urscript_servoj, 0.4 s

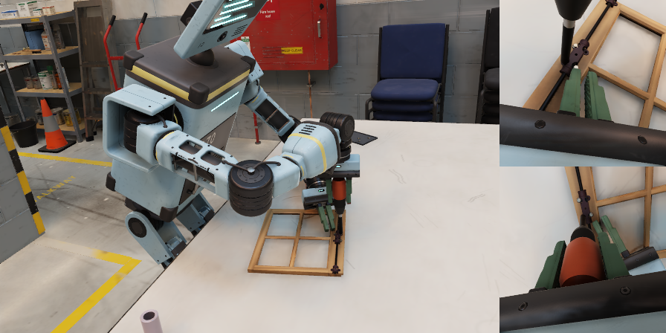R joints 98 17 -76 93 -107 99 150, 494 -38 134, 0 0 -100, -98 -21 -1, 38. L joints 54 29 -62 110 -147 41 6, 458 -24 26, 42 -71 -56, -86 -51 0, 7. Torso joints 419. Base. Camera 775 -1096 755, -41 81 -42, 91 41 -11
servoj([1.7020, 0.2918, -1.3181, 1.6161, -1.8681, 1.7351, 2.6200]) # right
rq_move(167) # right
servoj([0.9348, 0.5070, -1.0787, 1.9118, -2.5613, 0.7107, 0.1075]) # left
rq_move(238) # left
set_torso([0.419])
set_base([0.000, 0.000, 0.0000])

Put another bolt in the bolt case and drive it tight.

servoj([1.6972, 0.2922, -1.3203, 1.6122, -1.8700, 1.7295, 2.6160]) # right
rq_move(255) # right
servoj([0.9376, 0.5043, -1.0837, 1.9009, -2.5560, 0.7170, 0.1056]) # left
rq_move(235) # left
